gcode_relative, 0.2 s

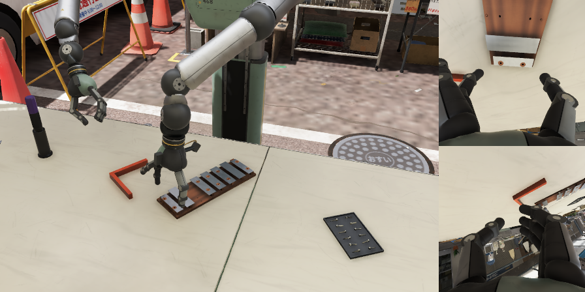R 507 -336 142, 50 50 -71, -49 84 24, 25, tips 0 -22 145, 23 21 146, 0 21 147, -23 21 147. L 685 5 66, 12 -9 -99, 55 83 -1, 102, tips 0 61 145, 23 -102 129, 0 -59 147, -23 -102 129. Base. Camera 1494 392 808, -80 -24 -56, -29 96 1

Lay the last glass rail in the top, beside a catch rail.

T1 G91 G1 X-34.2 Y1.3 Z0.4 A0.0 B0.0 C0.0 S25.5
T2 G91 G1 X0.0 Y0.0 Z0.0 A0.0 B0.0 C0.0 S102.2
